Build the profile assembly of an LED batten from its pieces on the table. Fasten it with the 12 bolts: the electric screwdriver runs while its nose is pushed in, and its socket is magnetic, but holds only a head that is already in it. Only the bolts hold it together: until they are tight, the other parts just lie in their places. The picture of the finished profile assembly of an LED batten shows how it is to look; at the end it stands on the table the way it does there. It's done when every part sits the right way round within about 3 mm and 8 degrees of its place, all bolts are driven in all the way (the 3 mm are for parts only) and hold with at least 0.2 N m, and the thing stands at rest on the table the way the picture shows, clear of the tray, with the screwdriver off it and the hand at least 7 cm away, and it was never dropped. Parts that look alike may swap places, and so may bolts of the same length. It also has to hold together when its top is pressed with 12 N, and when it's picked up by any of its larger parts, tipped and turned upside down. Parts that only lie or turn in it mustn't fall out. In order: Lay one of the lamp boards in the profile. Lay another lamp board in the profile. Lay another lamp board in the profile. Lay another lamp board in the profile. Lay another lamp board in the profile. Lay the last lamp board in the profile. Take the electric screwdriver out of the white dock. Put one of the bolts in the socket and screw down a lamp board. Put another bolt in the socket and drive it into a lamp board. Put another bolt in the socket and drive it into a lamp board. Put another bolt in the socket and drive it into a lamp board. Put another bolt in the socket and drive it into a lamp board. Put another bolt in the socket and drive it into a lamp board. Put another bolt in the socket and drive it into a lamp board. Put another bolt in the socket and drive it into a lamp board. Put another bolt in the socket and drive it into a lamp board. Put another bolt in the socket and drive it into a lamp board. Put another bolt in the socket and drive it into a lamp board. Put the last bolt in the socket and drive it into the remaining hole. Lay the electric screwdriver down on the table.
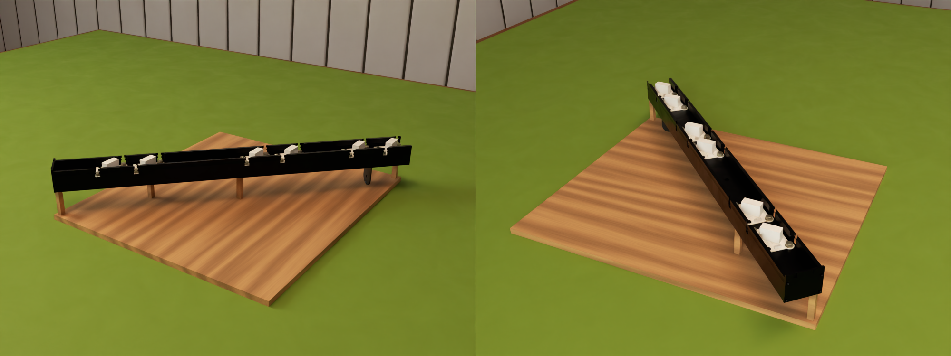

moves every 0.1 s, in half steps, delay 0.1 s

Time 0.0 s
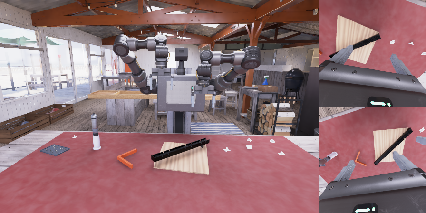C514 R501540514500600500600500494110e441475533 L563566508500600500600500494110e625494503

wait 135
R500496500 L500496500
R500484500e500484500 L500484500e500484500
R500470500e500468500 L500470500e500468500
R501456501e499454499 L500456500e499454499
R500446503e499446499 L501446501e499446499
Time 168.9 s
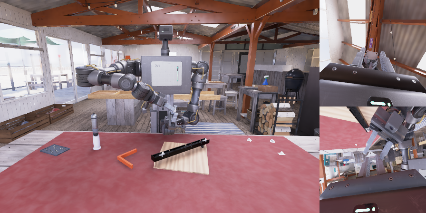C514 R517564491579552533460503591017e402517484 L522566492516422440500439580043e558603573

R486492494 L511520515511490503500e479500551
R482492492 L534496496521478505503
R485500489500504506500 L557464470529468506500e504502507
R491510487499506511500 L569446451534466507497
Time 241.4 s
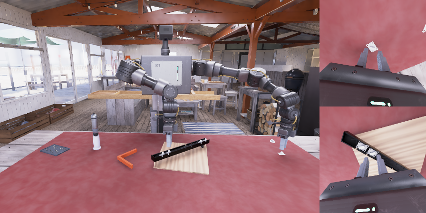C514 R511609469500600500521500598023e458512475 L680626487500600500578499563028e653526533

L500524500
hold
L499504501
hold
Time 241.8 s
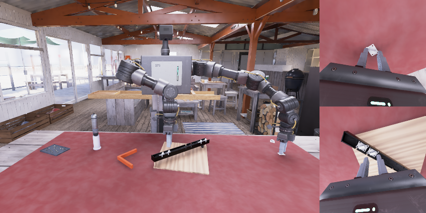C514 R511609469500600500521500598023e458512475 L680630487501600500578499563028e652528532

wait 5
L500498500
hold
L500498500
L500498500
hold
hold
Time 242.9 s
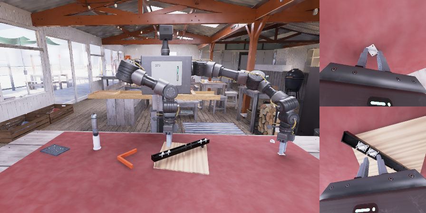C514 R511609469500600500521500598023e458512475 L680630487501600500578499563028e652528533

hold
L500500500501500501497
L500500500501500501509
hold
L499498501499500499497
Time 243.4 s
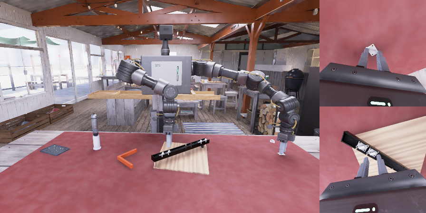C514 R511609469500600500521500598023e458512475 L680630487500600501578500563027e651528532

hold
hold
L500500500500500500497
hold
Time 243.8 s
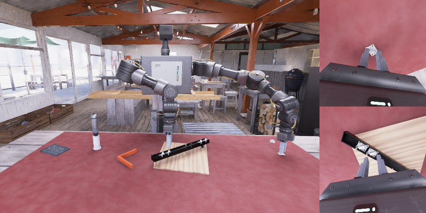C514 R511609469500600500521500598023e458512475 L680630487500600500578500563019e652528533

L500500500500500500497
hold
hold
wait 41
L497490500
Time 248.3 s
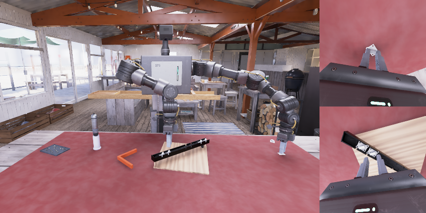C514 R511609469500600500521500598023e458512475 L680630487500600500578500563017e652528533

R497500500 L497472500
R494500500 L482454501500508500500
R492500500 L455448501501524501500
R489498499 L426456502501540501500e523452528
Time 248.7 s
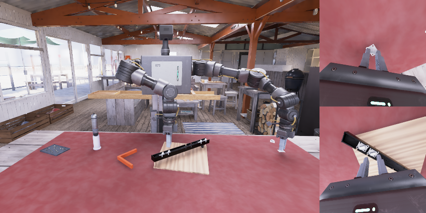C514 R511609469500600500521500598023e457512475 L676623487500600500582500558017e655522537

R489500499 L406472504500550500500
R490500498 L394482505500554500500
R490498498 L389484503501556501500
R490500498 L389486503501558501500
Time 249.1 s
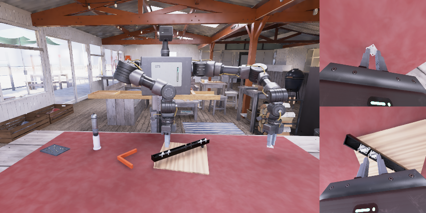C514 R509609468500600500521500598023e455512474 L657618488501600500597499525017e658516540

R489500499 L389486503501558501500e492484483
R486500499e490496498 L389486503501558501500
R485500498 L389486503501558501500e483488469
R485498498 L389484503500556500500
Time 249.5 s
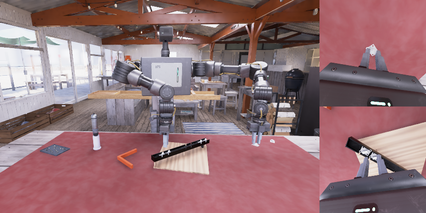C514 R506609468500600500521500598023e453511474 L635615489500600500599500485017e656512535

R484504501 L391488505500556500500
R487496498 L391480499500558500500
R486500499 L391486502501558501500
R486500499e489492499 L390488500501556501500
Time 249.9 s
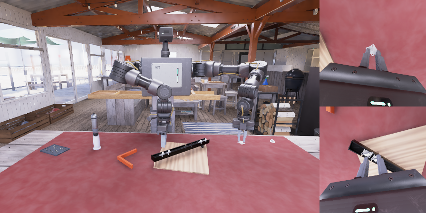C514 R503609468500600500521500598023e450512474 L610612490501600500583499444017e650512527

R485500498 L389488503501556501500e448490437
R486500499 L392486503500556500500
R489498499 L389482503500558500500
R487504501 L392488506501556501500
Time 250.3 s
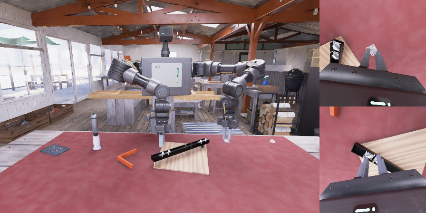C514 R501609468500600500521500598023e448510474 L591610490501600500559499419017e638511514

R489498497 L391486502501556501500
R490498498 L392486500501556501500
R492500500 L391484502500556500500e409486442
R492500500 L392484503500556500500
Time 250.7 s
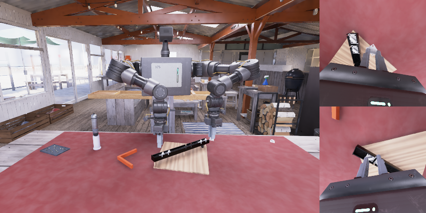C514 R499609467500600500521500598023e446510474 L570607490500600500523500403017e622509502

R492500500 L392484503500556500500
R493496498 L399488502500552500500
R494500500 L413502503501546501500
R496500501 L438516503500534503500
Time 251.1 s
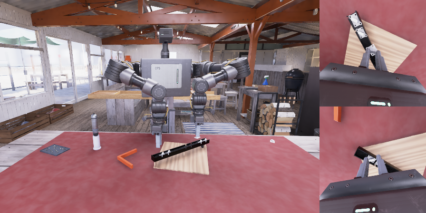C514 R497609467500600500521500598023e444510474 L550605491501600500487500401017e603508493

R496500501 L467528500499518501500
R497500500 L490528501
L500518500
hold
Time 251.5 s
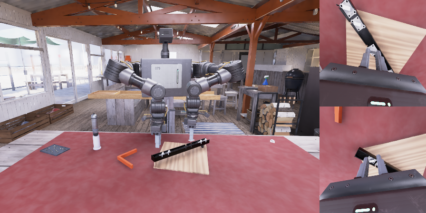C514 R496609467500600500521500598023e444510474 L545610491500600500479500402017e599512492

hold
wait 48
L500502500
L500504500
L499508501
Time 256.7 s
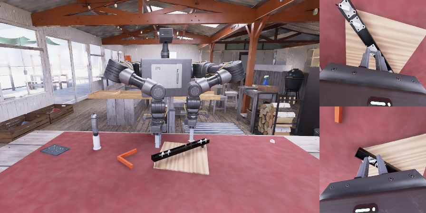C514 R496609467500600500521500598023e444510474 L545610491500600500479500402017e599513492

L499510501
L499510501
L500510500
L500510500
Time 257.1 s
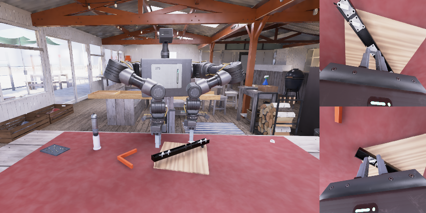C514 R496609467500600500521500598023e444510474 L545612491500600500479500402017e599514492

L500510500
L499508501
L500508500
L500508500
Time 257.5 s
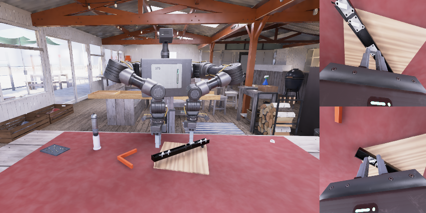C514 R496609467500600500521500598023e444510474 L545614491500600500479500402017e598516492

L500508500
L500506500
L500506500
L500508500
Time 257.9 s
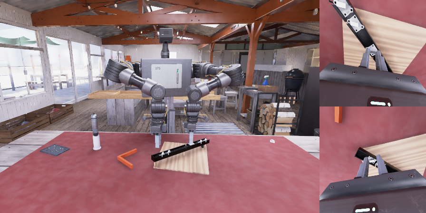C514 R496609467500600500521500598023e444510474 L545615491500600500479500402017e598517492

L500508503
L500506503
L500502500
hold
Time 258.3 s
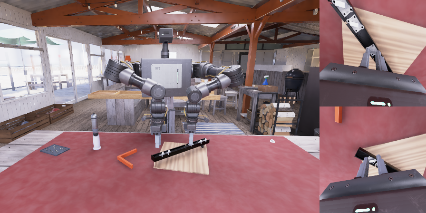C514 R496609467500600500521500598023e444510474 L545617491500600500479500402017e598518492

hold
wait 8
L500502500
hold
L500504500
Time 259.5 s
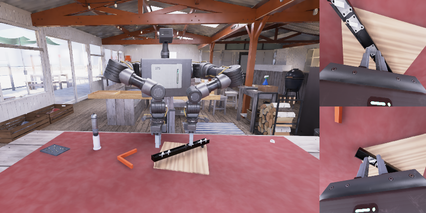C514 R496609467500600500521500598023e444510474 L545617491500600500479500402017e598518492

hold
L501504501
hold
L500504500
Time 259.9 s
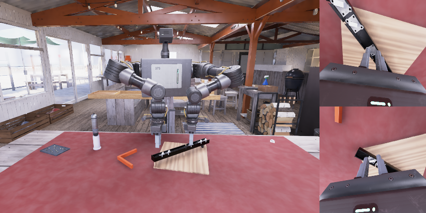C514 R496609467500600500521500598023e444510474 L545618491500600500479500402017e598519492

L499504501
L499504501
L500500500
hold
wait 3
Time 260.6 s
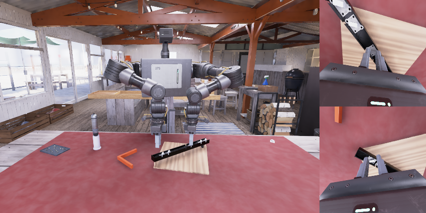C514 R496609467500600500521500598023e444511474 L545618491500600500479500402017e598519492

hold
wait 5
L499500501500500500506
hold
hold
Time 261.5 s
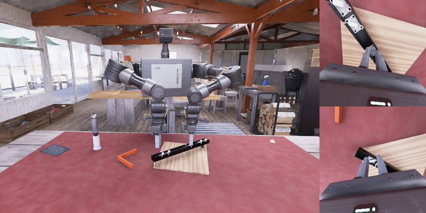C514 R496609467500600500521500598023e444510474 L545618491500600500479500402023e598519492

hold
hold
hold
hold
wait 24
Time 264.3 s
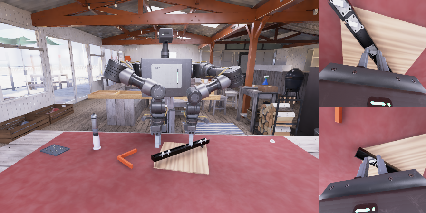C514 R496609467500600500521500598023e444510474 L545618491500600500479500402023e598519492

hold
hold
hold
hold
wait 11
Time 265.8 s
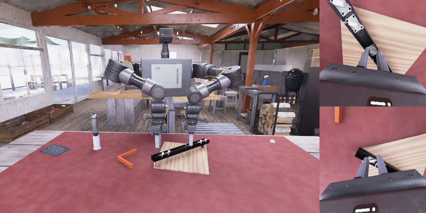C514 R496609467500600500521500598023e444510474 L545618491500600500479500402023e598519492

hold
hold
hold
hold
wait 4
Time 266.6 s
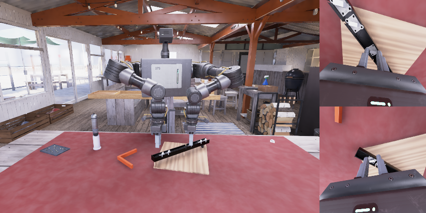C514 R496609467500600500521500598023e444510474 L545618491500600500479500402023e598519492

hold
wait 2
L501486501
L504466502
L525456501499488499500
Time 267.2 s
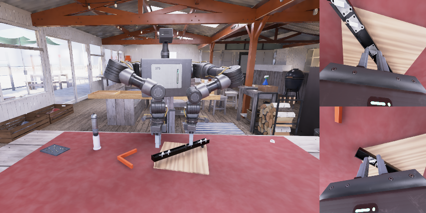C514 R496609467500600500521500598023e444510474 L545615491500600500479500402023e599517492

L556462503498470491500
L588480502494454487500
L608496500492446485500
L616506503491442484500e560488524
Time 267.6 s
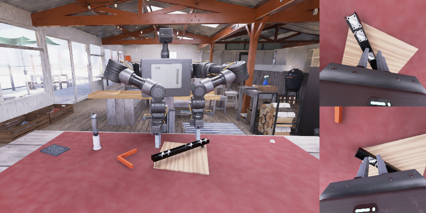C514 R496609467500600500521500598023e444510474 L561610491507600497506496400023e609513495

L616508503488440484504e547472522
L616506503485440484500
L617506502484440485500e552488528
L617506502482442486497
